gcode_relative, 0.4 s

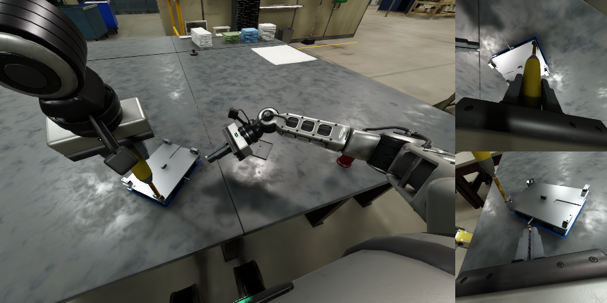R 443 -77 83, -1 88 -47, 100 1 -1, 2. L 371 90 224, 30 5 -95, -18 98 0, 34. Base. Head -18 47. Camera 116 -25 461, 65 -21 -73, -31 -95 0

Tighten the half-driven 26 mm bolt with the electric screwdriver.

T1 G91 G1 X0.0 Y0.0 Z0.0 A0.0 B0.0 C0.0 S0.2
T2 G91 G1 X-0.1 Y0.0 Z-2.3 A0.0 B0.0 C0.0 S0.0
